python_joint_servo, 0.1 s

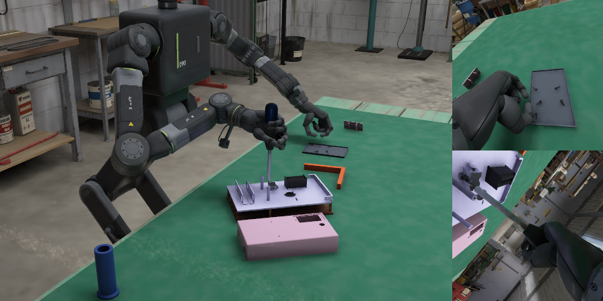R joints 25 35 -54 127 -33 -78 -23, 476 -197 200, 71 -70 -11, 68 71 -15, 0, tips 17 48 122, 23 58 124, 5 51 125, -10 37 75, -23 36 73. L joints -3 64 -24 119 17 -52 91, 403 334 30, 19 -30 -94, -85 -53 0, 3, tips 18 -34 106, 18 -60 108, 6 -43 74, -10 -40 66, -22 -39 59. Torso joints 307. Base. Camera 1030 -1446 719, -46 81 -37, 87 49 -1
right.servo_j([0.444, 0.617, -0.945, 2.217, -0.581, -1.367, -0.406])
right.gripper.move(0.000)
right.move_thumb(0.017, 0.048, 0.122)
right.move_index(0.023, 0.058, 0.124)
right.move_middle(0.005, 0.051, 0.125)
right.move_ring(-0.010, 0.037, 0.075)
right.move_little(-0.023, 0.036, 0.073)
left.servo_j([-0.054, 1.111, -0.425, 2.069, 0.295, -0.914, 1.584])
left.gripper.move(0.003)
left.move_thumb(0.018, -0.034, 0.106)
left.move_index(0.018, -0.060, 0.108)
left.move_middle(0.006, -0.043, 0.074)
left.move_ring(-0.010, -0.040, 0.066)
left.move_little(-0.022, -0.039, 0.059)
torso.move(0.307)
base.move(0.000, 0.000, 0.000)

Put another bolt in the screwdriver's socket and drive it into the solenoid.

right.servo_j([0.438, 0.614, -0.948, 2.216, -0.587, -1.367, -0.402])
right.move_thumb(0.016, 0.053, 0.120)
right.move_index(0.023, 0.056, 0.123)
right.move_middle(0.005, 0.048, 0.123)
right.move_ring(-0.010, 0.041, 0.066)
right.move_little(-0.021, 0.039, 0.060)
left.move_thumb(0.017, -0.034, 0.107)
left.move_index(0.019, -0.060, 0.108)
left.move_middle(0.006, -0.044, 0.074)
left.move_little(-0.021, -0.039, 0.059)
